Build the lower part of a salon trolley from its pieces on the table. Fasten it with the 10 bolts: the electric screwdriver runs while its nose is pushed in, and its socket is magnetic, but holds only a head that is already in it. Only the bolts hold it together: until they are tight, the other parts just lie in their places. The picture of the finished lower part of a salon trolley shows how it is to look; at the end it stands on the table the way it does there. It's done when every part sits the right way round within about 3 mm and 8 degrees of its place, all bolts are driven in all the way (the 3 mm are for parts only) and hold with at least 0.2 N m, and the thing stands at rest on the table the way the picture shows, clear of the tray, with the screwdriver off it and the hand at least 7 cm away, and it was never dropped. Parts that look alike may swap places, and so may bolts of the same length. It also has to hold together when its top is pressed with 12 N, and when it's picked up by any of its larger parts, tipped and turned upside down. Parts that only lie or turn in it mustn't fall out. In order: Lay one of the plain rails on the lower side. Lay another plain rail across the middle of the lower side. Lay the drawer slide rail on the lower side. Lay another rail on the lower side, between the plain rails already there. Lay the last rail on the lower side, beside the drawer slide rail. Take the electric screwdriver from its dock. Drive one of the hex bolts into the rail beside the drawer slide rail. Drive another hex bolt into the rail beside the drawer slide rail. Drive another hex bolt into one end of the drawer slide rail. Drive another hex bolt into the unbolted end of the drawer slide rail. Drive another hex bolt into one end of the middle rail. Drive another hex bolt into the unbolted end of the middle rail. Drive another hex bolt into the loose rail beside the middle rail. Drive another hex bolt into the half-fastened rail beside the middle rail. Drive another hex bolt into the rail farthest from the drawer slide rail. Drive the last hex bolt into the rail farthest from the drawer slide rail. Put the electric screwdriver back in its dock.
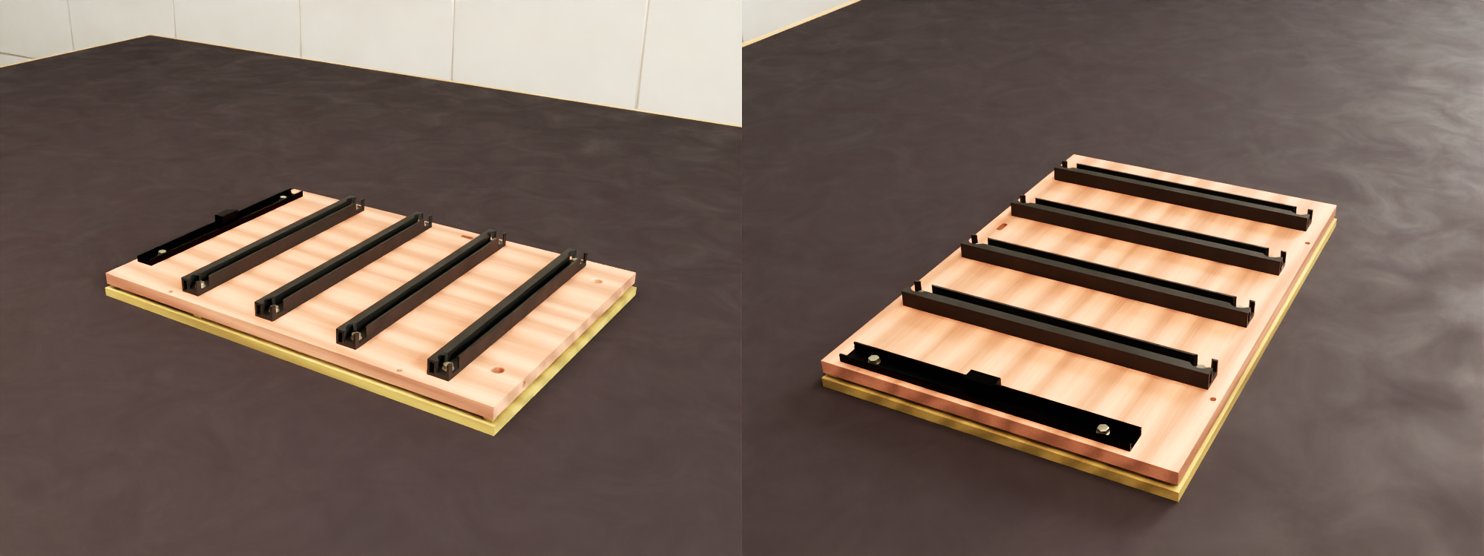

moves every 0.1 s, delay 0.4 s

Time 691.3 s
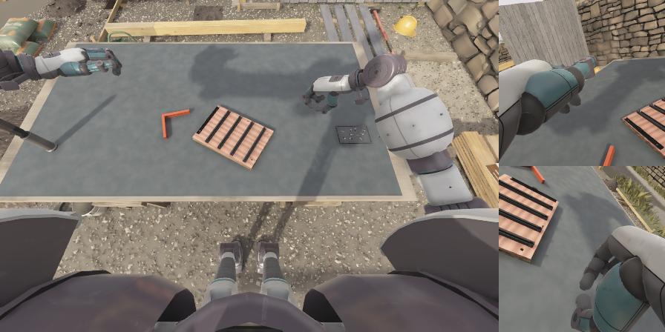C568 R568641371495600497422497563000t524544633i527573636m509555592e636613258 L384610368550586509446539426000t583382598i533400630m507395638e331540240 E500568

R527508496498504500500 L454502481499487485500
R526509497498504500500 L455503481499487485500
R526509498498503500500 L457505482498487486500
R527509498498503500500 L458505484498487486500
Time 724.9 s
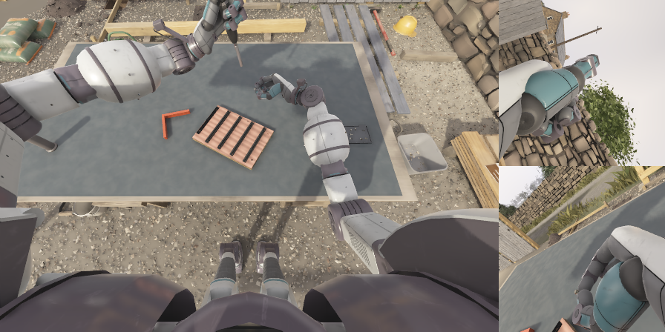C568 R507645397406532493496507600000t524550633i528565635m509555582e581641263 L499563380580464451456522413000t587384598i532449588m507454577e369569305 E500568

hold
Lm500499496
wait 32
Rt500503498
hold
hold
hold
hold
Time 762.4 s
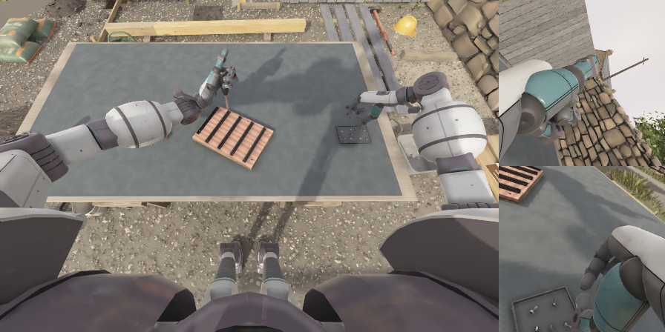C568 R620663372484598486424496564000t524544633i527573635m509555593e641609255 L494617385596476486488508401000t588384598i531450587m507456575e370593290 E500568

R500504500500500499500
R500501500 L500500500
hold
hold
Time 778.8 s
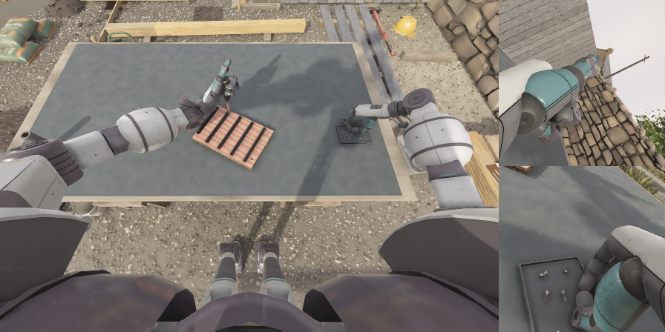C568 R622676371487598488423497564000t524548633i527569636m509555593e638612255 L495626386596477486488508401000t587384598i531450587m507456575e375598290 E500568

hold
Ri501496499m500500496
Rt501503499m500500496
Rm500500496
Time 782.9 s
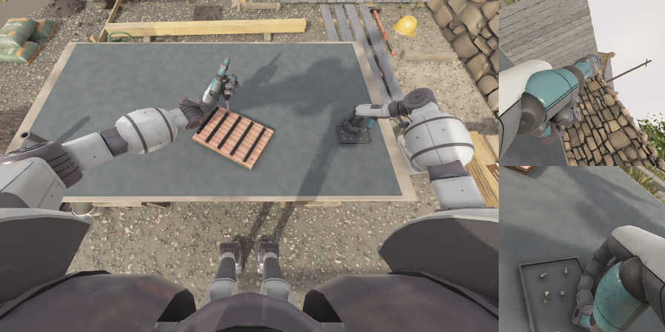C568 R622675371487598488423498564000t524550633i528566635m509556579e638612254 L495625386597476490492508401000t587384598i531451587m507456575e374600287 E500568

R500498499 L502498500500497502500m500498495
R501498499 L502498500
L501500500
L499500500500501501500
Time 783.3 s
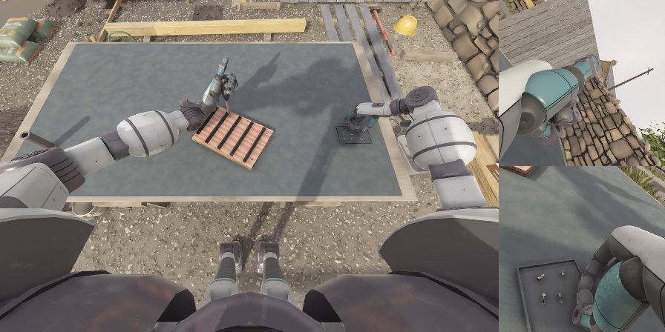C568 R622674371487598488423498564000t524550633i528566635m509556579e639612254 L495624387597475494496508400000t587384598i531451587m507457574e374602285 E500568

L499500499500502501500
L499500499500502502500
hold
hold
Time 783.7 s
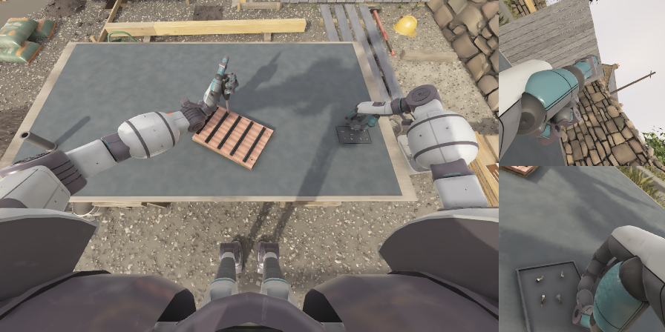C568 R622673371487598488423498564000t524550633i528566635m509556579e639611254 L495624387597475497499508400000t587384598i531451586m507457573e375603284 E500568

hold
hold
hold
hold
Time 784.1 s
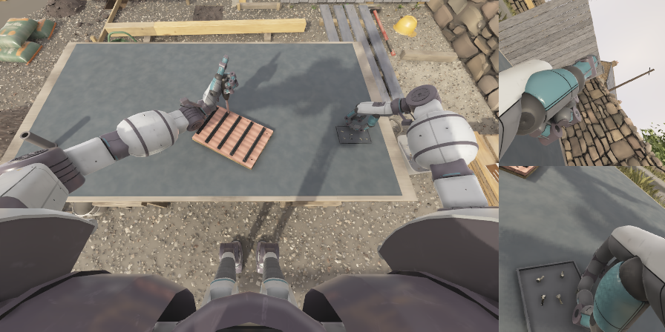C568 R622673371487598488423498564000t524550633i528566635m509556579e639611254 L495624387597475495496508400000t587384598i531451586m507457574e374602285 E500568

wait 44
R500498500
R500495500 L500498499
R498491500 L500494499
R495486501499500501500 L499489500
R489483503496501502500 L499484500
R480483505492503503500 L501482500500502500500
R469486505489504504500 L502482500500503498500
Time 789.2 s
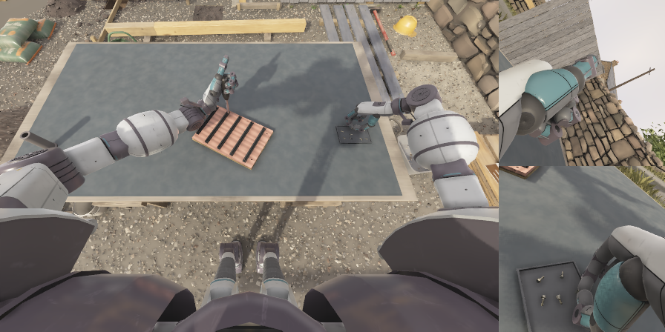C568 R622672371487598488423498564000t524550633i528566635m509556579e639611253 L495623387597475495496507400000t587384598i531451586m507457574e374601285 E500568

R460490506487505505500 L503481500500505496500
R456492507485506506500 L504480499500506494500
R456493508484506507500 L503478499500507493500
R457494508484506507500 L502480498500507493500
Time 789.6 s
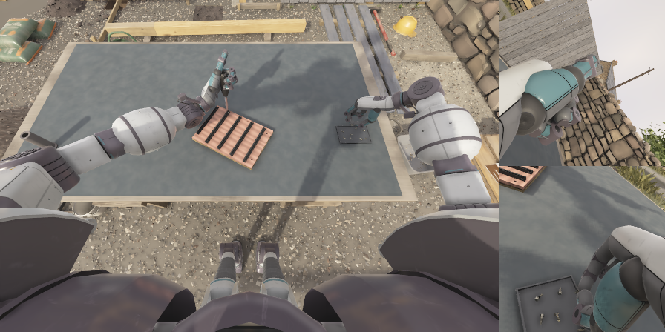C568 R616665372484597481425500566000t524550633i528566635m509556579e639610258 L495617387596474493495508400000t587384598i531451586m507457573e372599286 E500568

R457494506484506506500 L503478500501507493500
R456494507485507506500 L504479500501508494500
R455495509485507506500 L505480499500508494500
R455496510485506507500 L504481498500508493500
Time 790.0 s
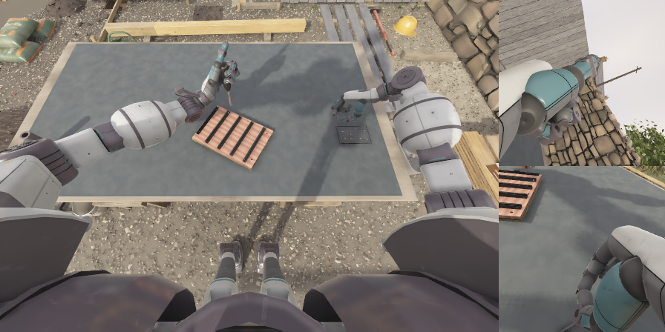C568 R599661374474590464430508570000t524550633i528566635m509556579e633612266 L496609386593466486488508401000t587384598i531451586m507457573e373596289 E500568

R455496510485506507500 L504479498500507493500
R455496508485506506500 L504478499500507493500
R456496506485506506500 L505478499500507493500
R457496506484506506500 L505479500501507493500
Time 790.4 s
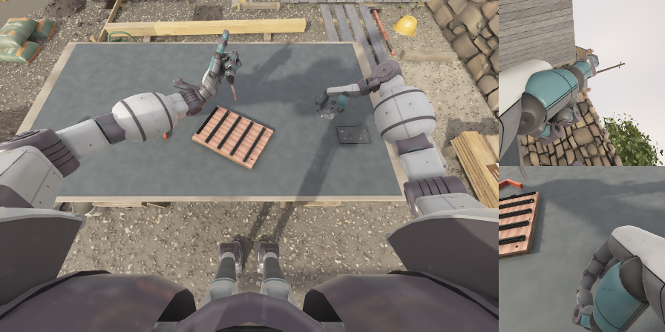C568 R577658376461575446436520574000t524550633i528566635m509556579e622615278 L497599385586456475477510403000t587384598i531451586m507457573e375593295 E500568

R457499507484507506500 L505480500501507493500
R457500508485507506500 L504479500500508492500
R457501507485506506500 L504478499500508492500i500500496
R459501506486506506500 L503479499500507493500e508495510
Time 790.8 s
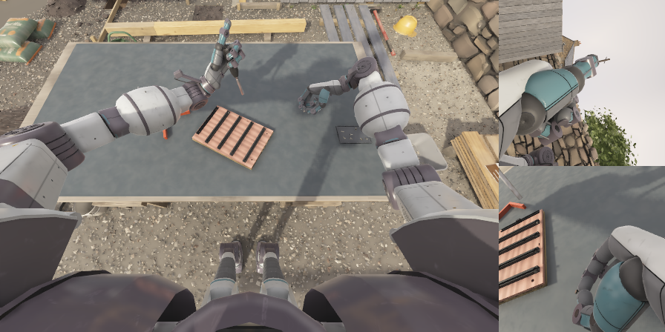C568 R558656379450557434440532573000t524550633i528566635m509556579e611618285 L499589385578447466468513406000t587384598i531451586m507457573e379592299 E500568

R463500504487506505500 L504481499500506494500
R470500503490505504500 L504485499500505496500
R480501502494503503500 L503491498500503497500
R489500501497501502500 L501495499
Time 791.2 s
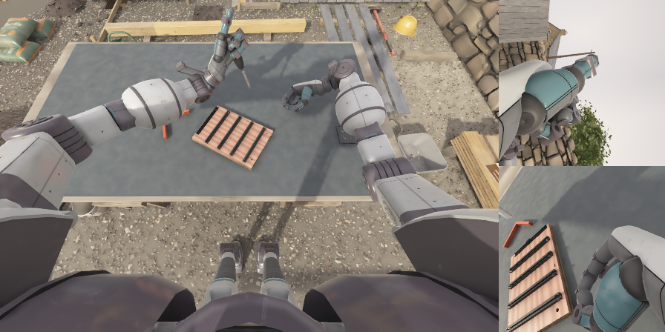C568 R541655382441538429443542570000t525550633i528566635m509556579e601620290 L500581384568439459461517410000t587384598i531451586m507457573e382592303 E500568

hold
L500499500501500500500
hold
hold
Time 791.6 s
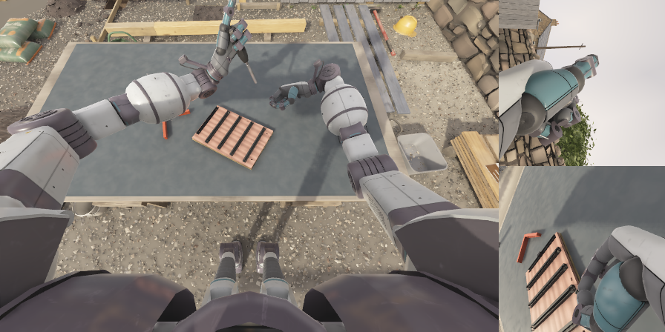C568 R528655383434523428445550567000t525550633i528566635m509556579e592622293 L501575384560434455456520412000t587384598i531451586m507457573e385591306 E500568

hold
hold
R500500500t502504498
L501499499
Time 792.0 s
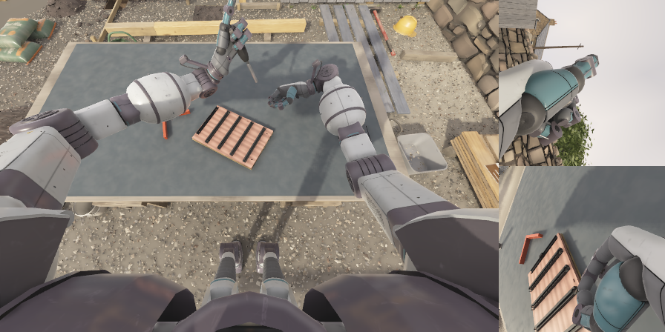C568 R527655383434522428444550567000t525550633i528566635m509556579e592622293 L501575384560434454456521413000t587384598i531451586m507457573e385591306 E500568

hold
Rt501504498
hold
hold
hold
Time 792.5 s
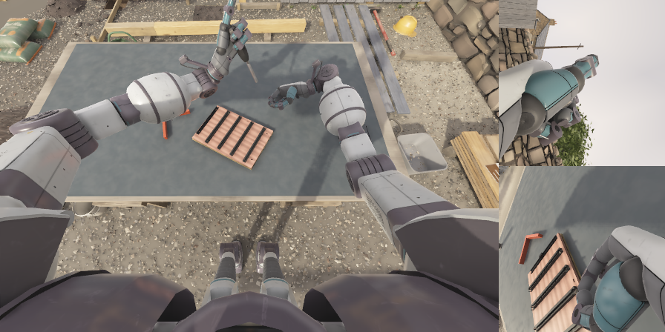C568 R527655383434522428444550567000t525550633i528565635m509556579e592622293 L501575384560434454456521413000t587384598i531451586m507457573e385591306 E500568

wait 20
Rt500504498
hold
hold
hold
hold
hold
hold
hold
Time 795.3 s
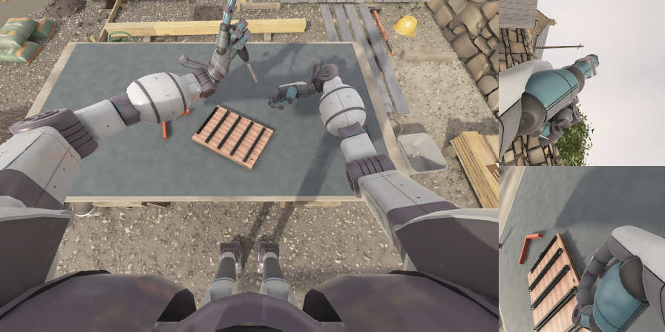C568 R527655383434522428444550567000t525550633i528565635m509556579e592622293 L501575384560434454456521413000t587384598i531451586m507457573e385591306 E500568

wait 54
Ri500498499
hold
Rt500505497
hold
hold
hold
hold
hold
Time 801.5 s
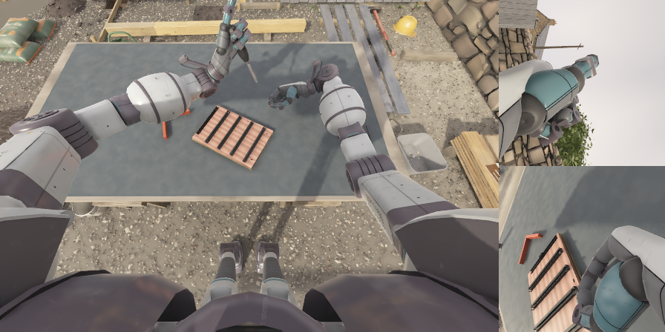C568 R527655383434522428444550567000t525550633i528566635m509556579e592622293 L501575384560434454456521413000t587384598i531451586m507457573e385591306 E500568

hold
hold
hold
hold
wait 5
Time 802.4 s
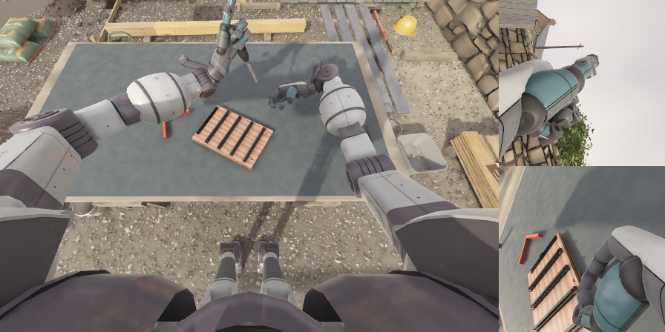C568 R527655383434522428444550567000t524550633i528566635m509556579e592622293 L501575384560434454456521413000t587384598i531451586m507457573e385591306 E500568

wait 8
L500501500500499500500
L502503501498498500500
L504506501496495500500
L506509502495491500500
L507512503493488500500
L509514504492486500500i501500496
L510514505491485500500
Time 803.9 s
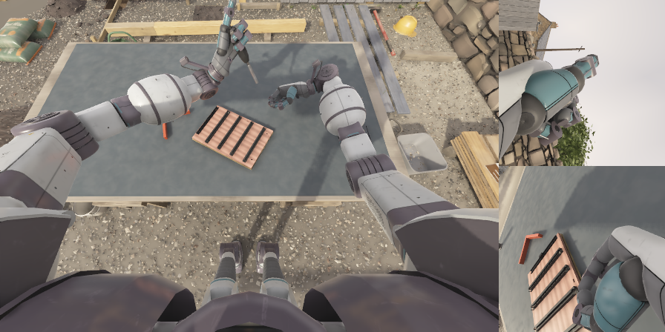C568 R527655383434522428444550567000t524550633i528566635m509556579e592622293 L501576384561433457458519411000t587384598i531451586m507457573e385592305 E500568

L511515506491485500500
L512516505491485500500e512531478
L512516505490485500500
L512516505490485500500i500500496
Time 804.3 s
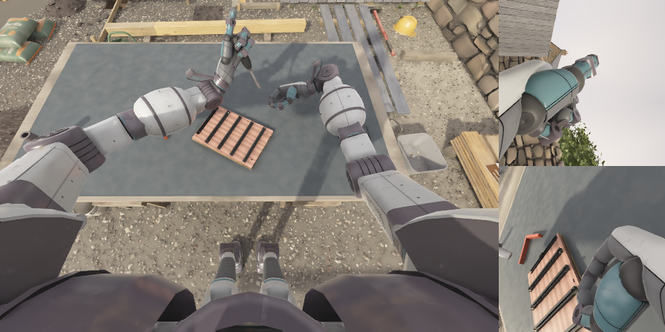C568 R527655383434522428444550567000t524550633i528566635m509556579e592622293 L505581387567430476475509404000t587384598i531451586m507457573e386599299 E500568

L512515505491485500500
L512516504492488500500
L512515502494491500500
L510513500496494500500
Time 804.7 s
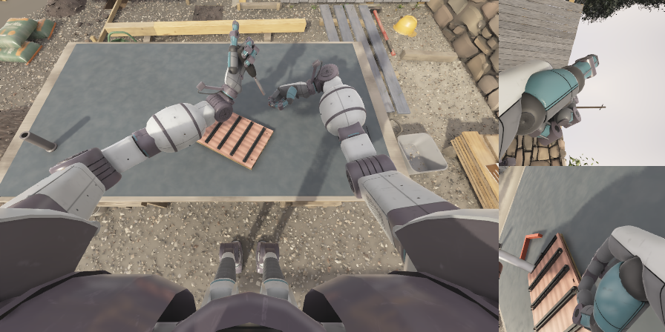C568 R527654383434522428444550567000t524550633i528566635m509556579e592622292 L510589391569428503498494400000t587384598i532452586m507457573e393616287 E500568

L508512499498496500500
L505510499
L504506500
L502503500499500500500
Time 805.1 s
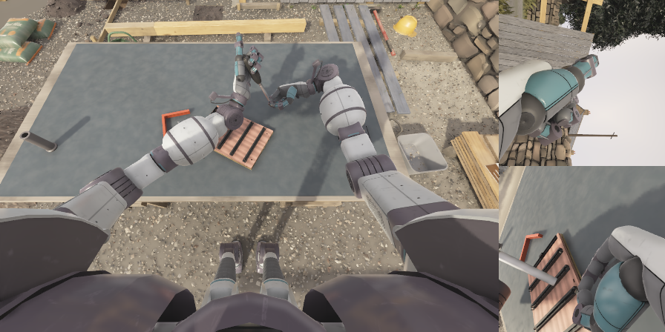C568 R527654383434522428444550567000t524550633i528566635m509556579e592622292 L515596392568429518512486402000t587384598i531452586m507457573e403627279 E500568

L501501500
hold
hold
hold
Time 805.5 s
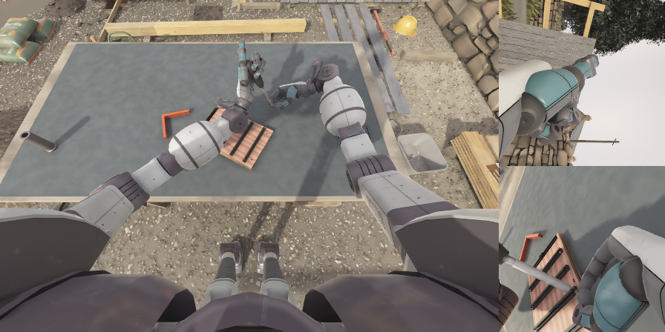C568 R527654383434522428444550567000t524550633i528566635m509556579e592622292 L517599392568429520513486402000t587384598i531452586m507457573e406629278 E500568

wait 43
L500502501
L501505501499499501500
L501505501
L501502500
R500499500 L501500500
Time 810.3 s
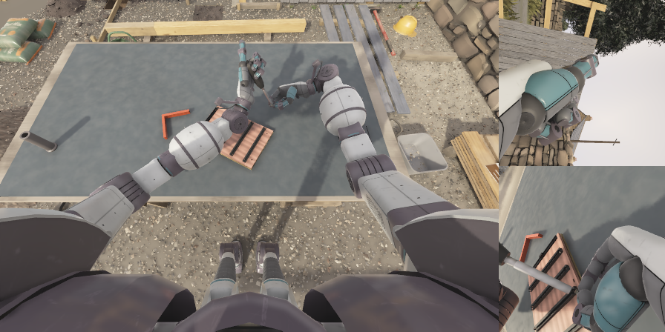C568 R527654383434522428444550567000t524550633i528566635m509556579e592622292 L517599392567429520513485402000t587384598i531452586m507457573e406629278 E500568

hold
L501501499
hold
L501501500
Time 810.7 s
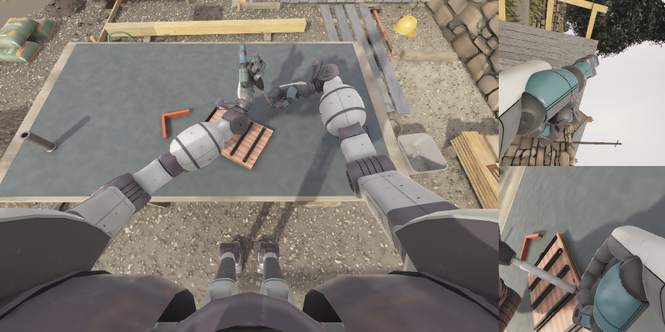C568 R527654383434522428444550567000t524550633i528566635m509556579e592622292 L517601393568430521514484402000t587384598i531452586m507457573e407629278 E500568

hold
L500501500
hold
hold
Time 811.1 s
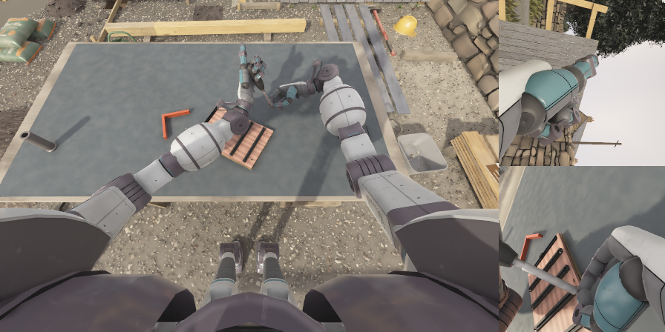C568 R527654383434522428444550567000t524550633i528566635m509556579e592622292 L517602393568429521514484402000t587384598i531452586m507457573e407630277 E500568

Rt501504498
hold
L500499500
L499498500
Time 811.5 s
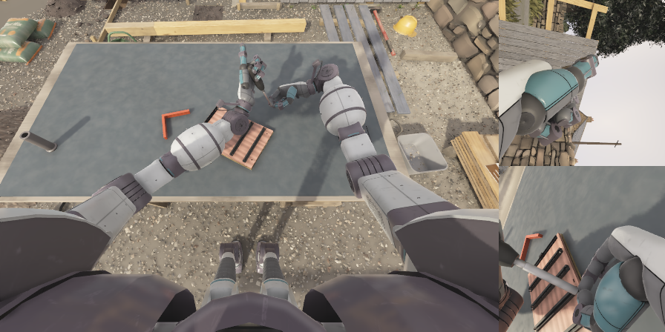C568 R527654383434522428444550567000t524550633i528566635m509556579e592622292 L517602393568429521514484402000t587384598i531452586m507457573e407630277 E500568

L498496500
L497495501
L497493501
L496493501
Rt500503498i501496498 L496494500
hold
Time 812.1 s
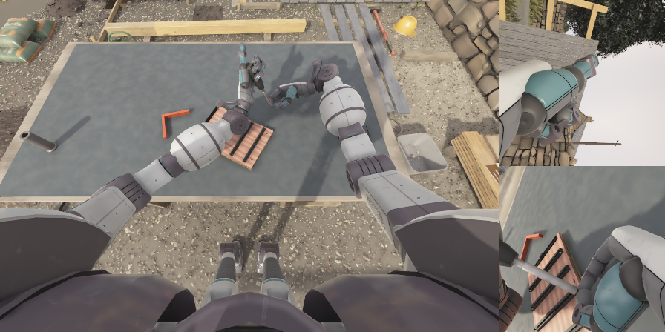C568 R527654383434522428444550567000t525550633i528566635m509556579e592622293 L517601393567429521514484402000t587384598i531452586m507457573e407629277 E500568

L500499500
hold
Li500500496
L500499500
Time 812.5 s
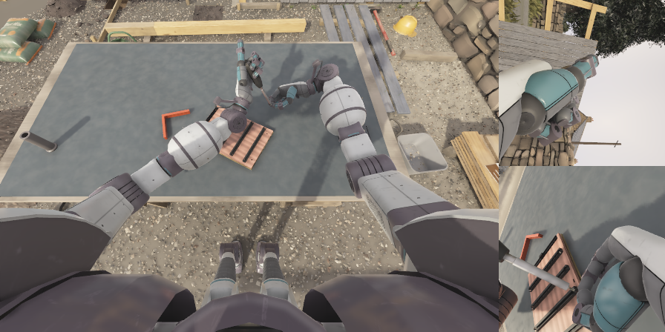C568 R527654383434522428444550567000t525550633i528564634m509556579e592622293 L515599393568430521514484402000t587384598i531452586m507457573e405629277 E500568

hold
hold
hold
hold
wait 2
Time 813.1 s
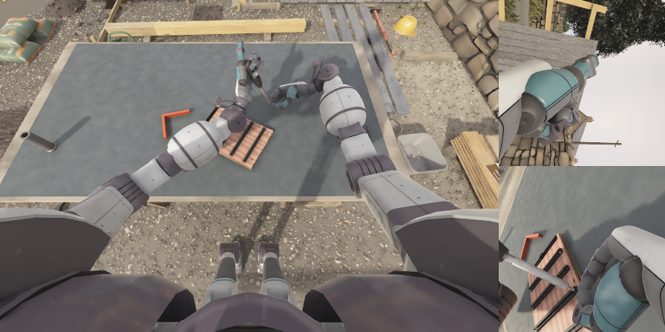C568 R527654383434522428444550567000t525550633i528564634m509556579e592622292 L515599393568430521514484402000t587384598i531452586m507457573e405629277 E500568

hold
hold
hold
hold
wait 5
